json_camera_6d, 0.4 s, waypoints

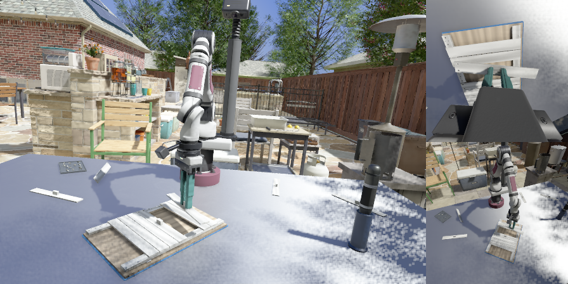R -74 166 730, -7 98 21, 57 21 -79, 17. Camera 396, 7 -97 -21
{"arm": {"position": [-0.074, 0.166, 0.730], "rotation": [0.818, -0.067, 0.571, 0.571, 0.210, -0.794], "gripper": 0.017}}

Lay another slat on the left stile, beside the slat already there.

{"arm": {"position": [-0.120, 0.189, 0.729], "rotation": [0.687, -0.101, 0.719, 0.722, 0.202, -0.662], "gripper": 0.000}}
